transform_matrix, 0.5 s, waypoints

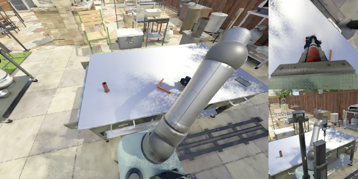R 391 -493 232, 0 2 -100, -69 73 1, 34. Base. Head -13 52. Camera 6 132 652, 60 -14 -79, -23 -97 0
matrix: -0.726 -0.688 -0.001 0.391 -0.688 0.725 0.019 -0.493 -0.012 0.015 -1.000 0.232; gripper: 0.034
base: 0.000 0.000 0.000
head: -0.234 0.902

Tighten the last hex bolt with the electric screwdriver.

matrix: -0.726 -0.688 0.005 0.432 -0.688 0.726 0.013 -0.487 -0.012 0.006 -1.000 0.255; gripper: 0.024
